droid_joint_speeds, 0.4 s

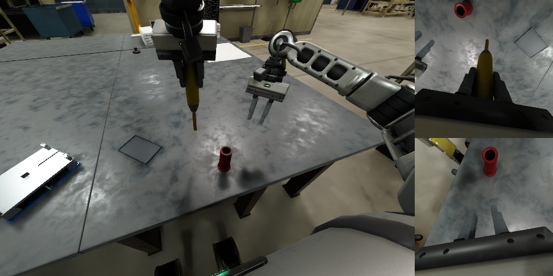R joints 69 58 -59 90 -80 106 -98, 426 -298 153, -23 27 -94, 76 65 0, 30. L joints 120 -1 -98 77 106 -80 58, 457 -96 296, 29 -10 -95, 33 94 1, 34. Torso joints 347. Base. Head -18 47. Camera 116 -25 460, 65 -21 -73, -31 -95 0

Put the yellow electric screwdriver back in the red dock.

[0.00, 0.00, 0.00, 0.00, 0.00, 0.00, 0.00, 0.73, -0.05, -0.12, 0.20, 0.12, 0.00, 0.06, -0.36, 1.00, 0.000, 0.000, 0.000, 0.000, 0.00, 0.00]
